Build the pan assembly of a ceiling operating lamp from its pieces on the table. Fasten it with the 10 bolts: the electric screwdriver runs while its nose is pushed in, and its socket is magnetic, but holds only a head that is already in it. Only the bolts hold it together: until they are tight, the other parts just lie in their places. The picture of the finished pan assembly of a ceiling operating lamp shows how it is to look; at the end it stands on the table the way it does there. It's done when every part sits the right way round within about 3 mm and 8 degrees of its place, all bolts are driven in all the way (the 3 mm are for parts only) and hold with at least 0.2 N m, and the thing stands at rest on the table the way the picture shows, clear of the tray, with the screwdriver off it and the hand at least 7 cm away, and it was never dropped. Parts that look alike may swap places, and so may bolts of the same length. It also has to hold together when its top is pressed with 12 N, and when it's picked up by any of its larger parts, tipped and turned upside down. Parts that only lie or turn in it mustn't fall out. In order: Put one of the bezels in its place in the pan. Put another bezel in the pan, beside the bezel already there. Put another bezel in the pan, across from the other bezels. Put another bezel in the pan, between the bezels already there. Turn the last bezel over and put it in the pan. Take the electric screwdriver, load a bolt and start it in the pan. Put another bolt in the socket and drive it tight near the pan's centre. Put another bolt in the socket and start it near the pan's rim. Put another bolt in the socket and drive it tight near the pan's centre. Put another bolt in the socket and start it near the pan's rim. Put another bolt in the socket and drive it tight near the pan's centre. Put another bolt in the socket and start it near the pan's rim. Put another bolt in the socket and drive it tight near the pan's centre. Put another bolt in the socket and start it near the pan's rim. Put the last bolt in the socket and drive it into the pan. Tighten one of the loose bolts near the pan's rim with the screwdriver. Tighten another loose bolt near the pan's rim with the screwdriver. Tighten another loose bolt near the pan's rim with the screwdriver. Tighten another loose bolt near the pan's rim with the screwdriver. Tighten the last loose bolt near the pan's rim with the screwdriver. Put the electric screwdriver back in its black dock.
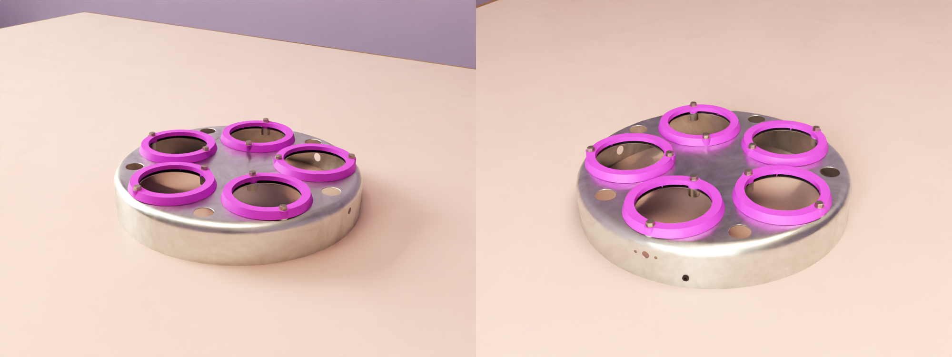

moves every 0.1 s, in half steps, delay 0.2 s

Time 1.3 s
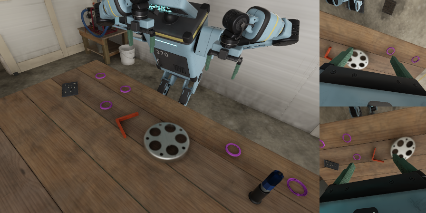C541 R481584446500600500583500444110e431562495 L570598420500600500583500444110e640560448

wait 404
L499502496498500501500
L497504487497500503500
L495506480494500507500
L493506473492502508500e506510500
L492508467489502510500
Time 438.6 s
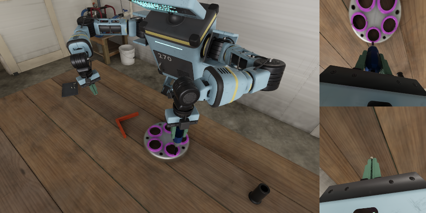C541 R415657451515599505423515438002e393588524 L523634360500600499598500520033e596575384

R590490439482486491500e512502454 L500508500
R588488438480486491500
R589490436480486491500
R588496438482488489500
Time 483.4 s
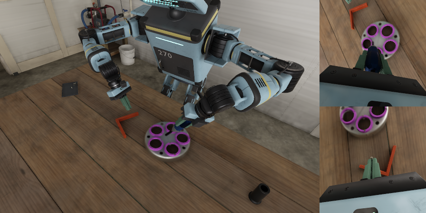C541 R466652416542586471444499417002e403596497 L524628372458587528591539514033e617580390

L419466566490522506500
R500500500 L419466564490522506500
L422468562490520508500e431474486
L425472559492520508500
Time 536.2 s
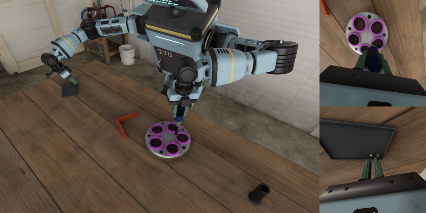C541 R363672499533590528436500577010e394595535 L525629384499600501598500520033e601561388

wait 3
R500504500 L500500500
R500510500500502500500 L500504500
R500514500 L500506500
R500512500500502500500 L500504500
R502508501 L500502500
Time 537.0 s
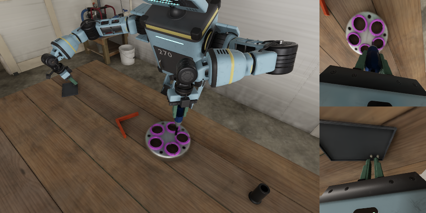C541 R363673499533590528436500577010e394595535 L525630384500600501598500520033e601561388

R502506501 L502504501
R500504500 L502504501
L500502500
hold
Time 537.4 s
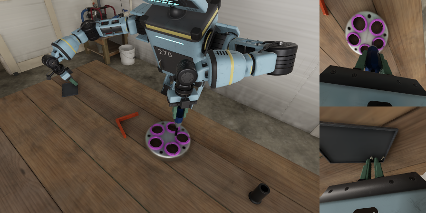C541 R363674499534590528437500578010e394596534 L525631384499600501598501520033e601562388

hold
hold
hold
hold
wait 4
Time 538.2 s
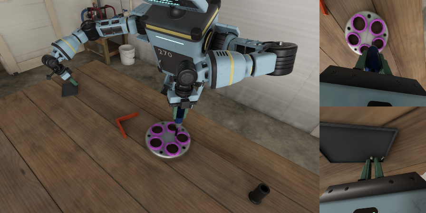C541 R363674499534590528437500578010e394596534 L525631384499600501598500520033e601562388

hold
hold
hold
hold
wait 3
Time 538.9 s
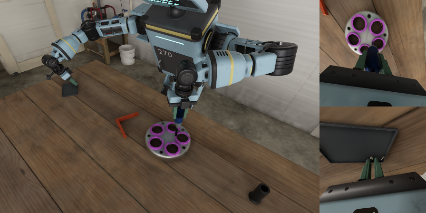C541 R363674499534590528437500578010e394596534 L525631384499600501598500520033e601562388

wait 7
R500502500500500500490 L499498502
L499500502
L499502502
L499502502
L500504500
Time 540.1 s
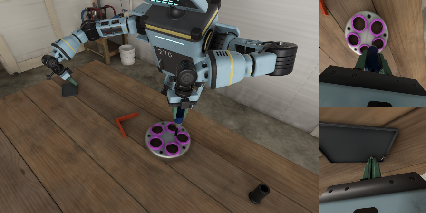C541 R363674499534590528437500578002e394596534 L525632384499600501598500520033e601562388

L500504500
L500504500
L500502500498500499500
hold
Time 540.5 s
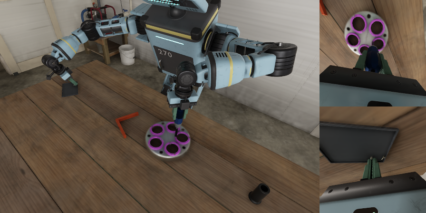C541 R363674499534590528437500578002e394596534 L525633384499600501598500520033e601563387

hold
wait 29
R498498501
R498492501 L500506500
R501484498 L500508500
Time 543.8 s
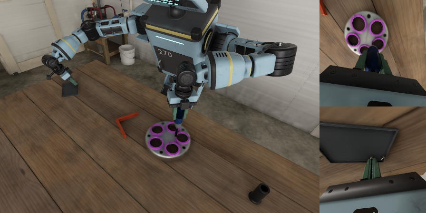C541 R363674499534590527437500578002e394596534 L525633384499600500598500520033e601563387

R505472495498498499500 L500508500
R513464491496494499500 L501508498
R526460480493490496500
R540462467489482495500
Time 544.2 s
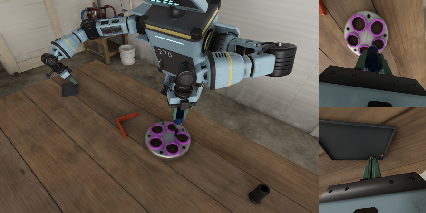C541 R363671499534590527436500577002e394595536 L525633384500600500598500520033e601563387

R555468454483476494500e498480516
R568478445478470490500
R578486438474466489500
R582490432473462491500
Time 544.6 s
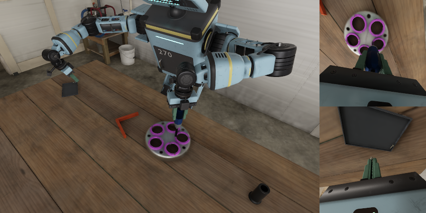C541 R371663492533591524427509568002e393590540 L525633384500600500598500520033e601563387

R584492431473462491500
R586494432473462493500
R586492432471462492500e498498483
R586492433470460494500 L501506498
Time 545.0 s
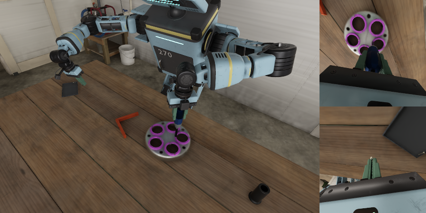C541 R389661478534593515413525542002e393590540 L525633384500600500598500520033e601563387

R584490433472460495500
R584488431472462497500 L501506498
R584490431472462497500
R582490431471462499500
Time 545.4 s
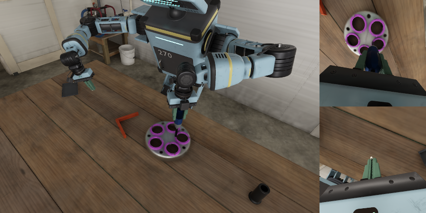C541 R407659463534594506406534508002e393591535 L525633384500600500598500520033e601564387

R584490431473462501500e505502450 L500506500
R584490431473462501500 Le496496499
R584490433473460501500
R584490431470460503500
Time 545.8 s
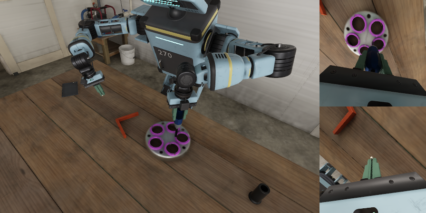C541 R426656448534594496409532474002e394592525 L525634384500600500598500520033e601564387

R585496435472462505500 L501510498
R584488431472464505500
R584488433474464506500
R576490437474466506500
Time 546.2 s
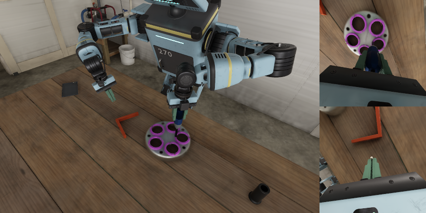C541 R444654434535593487421521442002e397593512 L525634384500600500598500520033e601563387

R564492446478472505500
R550494459482478504500
R534496472489484503500
R519498482493490502500
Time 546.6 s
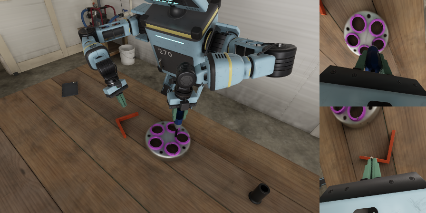C541 R461652420535591479438506422002e403595498 L525634384500600500598500520033e601563387

L500508500
R501500498
hold
hold
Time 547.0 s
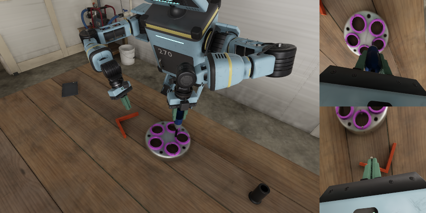C541 R466651416535590476444500417002e405595494 L525634384500600500598500520033e601563387

R500500500499500502500
hold
R501500498500500500500
L501508498
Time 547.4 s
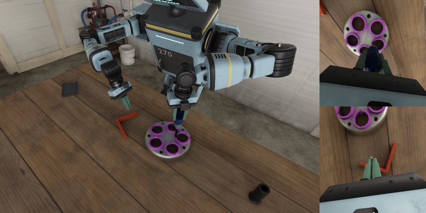C541 R466651416535591476444500417002e405595494 L525634384500600500598500520033e601563387

hold
hold
hold
hold
